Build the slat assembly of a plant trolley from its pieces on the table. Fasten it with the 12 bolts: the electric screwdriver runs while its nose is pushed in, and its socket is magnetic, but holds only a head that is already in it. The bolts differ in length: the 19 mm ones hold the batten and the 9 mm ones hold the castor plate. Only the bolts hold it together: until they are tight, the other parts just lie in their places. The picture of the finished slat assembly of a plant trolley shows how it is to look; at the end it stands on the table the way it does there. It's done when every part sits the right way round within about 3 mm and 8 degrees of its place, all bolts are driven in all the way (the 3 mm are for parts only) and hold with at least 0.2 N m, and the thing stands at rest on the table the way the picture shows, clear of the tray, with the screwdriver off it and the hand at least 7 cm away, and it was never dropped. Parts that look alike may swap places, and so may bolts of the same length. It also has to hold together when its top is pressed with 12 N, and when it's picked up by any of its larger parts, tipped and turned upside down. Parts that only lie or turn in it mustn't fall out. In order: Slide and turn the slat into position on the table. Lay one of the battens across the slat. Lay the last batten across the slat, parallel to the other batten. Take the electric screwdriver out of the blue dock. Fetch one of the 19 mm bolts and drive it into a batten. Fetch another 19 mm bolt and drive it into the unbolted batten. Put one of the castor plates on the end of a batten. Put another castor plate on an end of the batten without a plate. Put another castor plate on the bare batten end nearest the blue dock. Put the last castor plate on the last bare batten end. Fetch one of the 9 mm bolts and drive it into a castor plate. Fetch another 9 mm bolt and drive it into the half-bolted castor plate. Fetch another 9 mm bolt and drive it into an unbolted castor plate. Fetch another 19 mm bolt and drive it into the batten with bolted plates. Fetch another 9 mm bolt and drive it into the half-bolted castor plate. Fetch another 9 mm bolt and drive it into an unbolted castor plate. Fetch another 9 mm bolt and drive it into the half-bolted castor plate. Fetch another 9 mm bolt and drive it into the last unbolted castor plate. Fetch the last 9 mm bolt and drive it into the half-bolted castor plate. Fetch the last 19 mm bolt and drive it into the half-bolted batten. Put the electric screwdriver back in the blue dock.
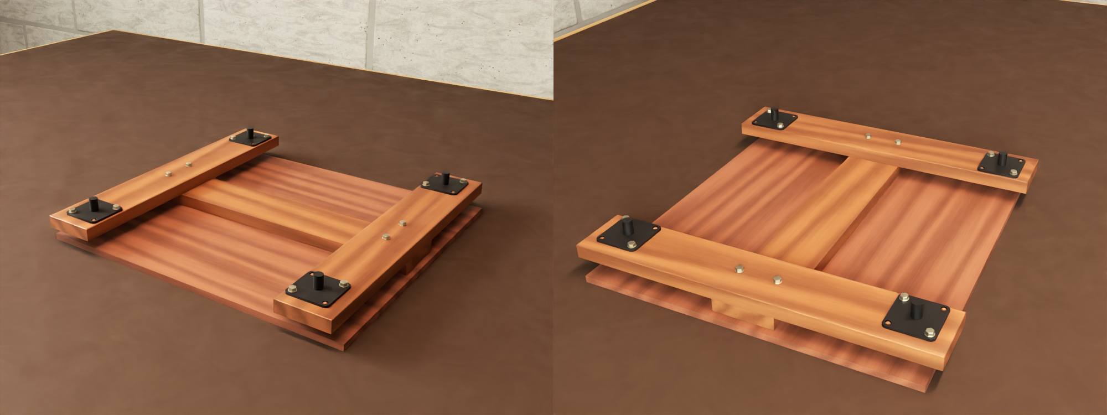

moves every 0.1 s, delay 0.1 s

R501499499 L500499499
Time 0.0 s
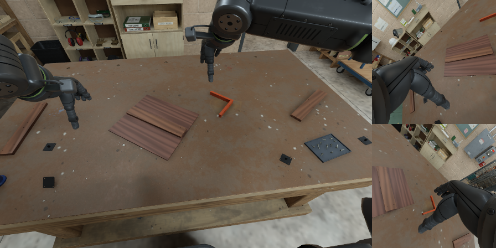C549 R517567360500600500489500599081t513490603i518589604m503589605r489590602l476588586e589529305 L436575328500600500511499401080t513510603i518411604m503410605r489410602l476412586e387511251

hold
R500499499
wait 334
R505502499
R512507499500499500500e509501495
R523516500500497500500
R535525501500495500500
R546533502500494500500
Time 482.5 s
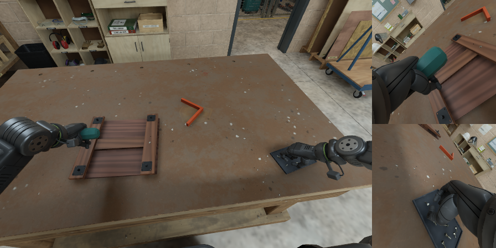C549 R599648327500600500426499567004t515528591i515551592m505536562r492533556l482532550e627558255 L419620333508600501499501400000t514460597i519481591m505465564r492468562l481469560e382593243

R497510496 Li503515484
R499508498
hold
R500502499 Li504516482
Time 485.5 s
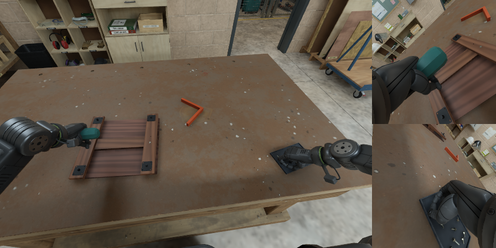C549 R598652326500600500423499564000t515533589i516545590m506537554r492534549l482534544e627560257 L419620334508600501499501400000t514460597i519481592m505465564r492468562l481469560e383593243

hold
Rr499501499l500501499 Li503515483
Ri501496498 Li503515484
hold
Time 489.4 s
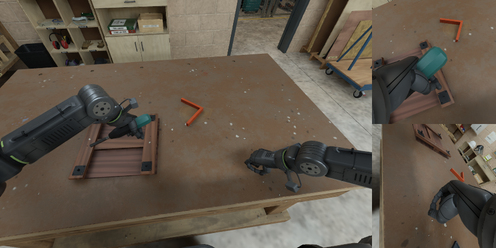C549 R558640316500600500423500563000t515534590i516545591m506537556r492535550l482534545e626561259 L467618338544581461511452413000t514460597i519481591m505465564r492468562l481469560e396581280

R444496490 L559508512481491486500e538484536
R444496491500501500500 L559510512481491487500m500500497
R444496494 L559512512482491487500i504517481
R443495496 L560515512482491486500i504516482e551515521
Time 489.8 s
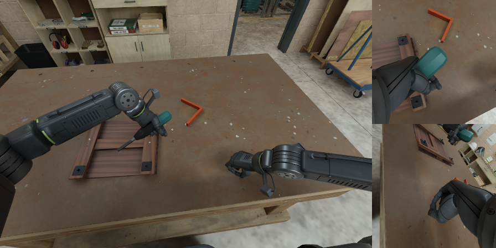C549 R541640313500600500423500564000t515534590i516545591m506537556r492535550l482534545e622570267 L486621341559563450510433426000t513460597i519481592m505465564r492468562l481469560e407576292

R443495497 L557516511482491486500
R443495499501501501500 L553516510483491487500
R443495501 L543514509486492489500i504515483
R442495504 L533511506489494492500
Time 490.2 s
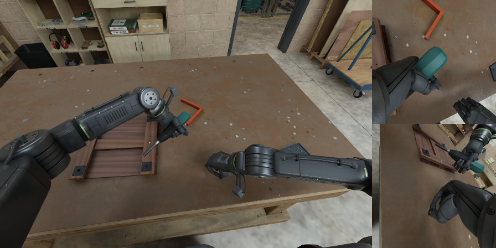C549 R523639313500600500423500564000t515534590i516545591m506537556r492535550l482534545e613582278 L504625344572543445505418442000t514460597i519482591m505465564r492468562l481469560e423582297

R443495506500500500500e450527537 L521507504493496495500i503515484
R444496508 L512503501t505487495i503515485
R451497508500500499500
R461497507 Li504516482
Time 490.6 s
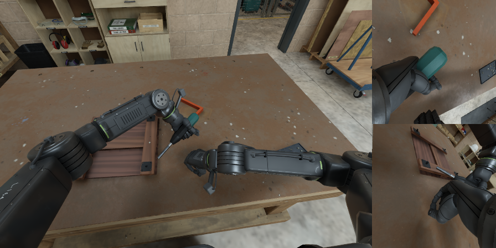C549 R505637315500600499424500564000t515534590i516545591m506537556r492535550l482534545e598591289 L513628346577532445501413451000t514460597i519481592m505465564r492468562l481469560e432585298

R474498504 Li505518480
R486498501500500500500 L499499499501499501500
Li504516482
R498499499
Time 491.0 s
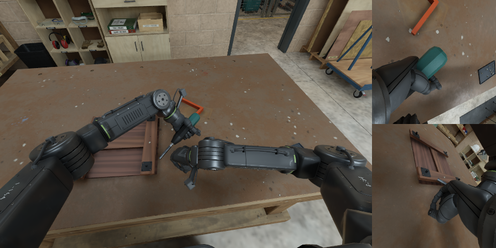C549 R496637317501600499424501565000t515534590i516545591m506537556r492535550l482534545e589594295 L514628346578531445501412452000t514461597i519481592m505465564r492468562l481469560e433585298

L500498499
Li504515483
Li503515484
Lt505486494
hold
Li504516483
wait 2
R499499499
R493495498
R485490496500501499500
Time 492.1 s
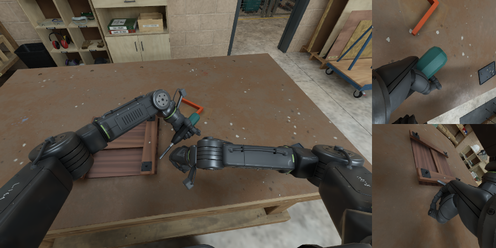C549 R495637317500600499424501565000t515534590i516545591m506537556r492535550l482534545e588595295 L514628346578532446501413451000t514460597i519481592m505465564r492468562l481469560e432585298

R475483496
R466479498e465494521
R459481505500500500500e460484528
R456486512e458476531 Li504515484
